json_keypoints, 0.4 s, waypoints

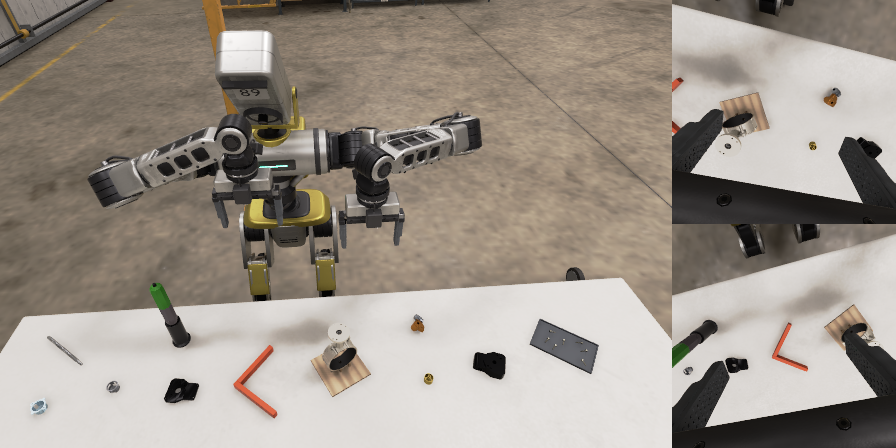R 339 -32 380, 1 0 -100, 2 100 0, 110. L 360 229 315, 0 -1 -100, 0 100 -1, 110. Base. Camera 1020 127 944, -76 3 -65, 6 100 -3
{"right": {"points": [337.7, -32.4, 499.8, 337.7, -97.2, 379.7, 340.3, 32.8, 380.0]}, "left": {"points": [360.2, 229.3, 435.1, 360.5, 293.6, 314.8, 360.0, 163.6, 315.5]}, "base": [0.0, 0.0, 0.000]}

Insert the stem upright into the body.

{"right": {"points": [326.6, -80.2, 487.4, 304.4, -136.2, 367.3, 351.8, -25.0, 367.5]}, "left": {"points": [360.2, 229.2, 435.3, 360.5, 293.6, 314.9, 359.9, 163.6, 315.6]}}
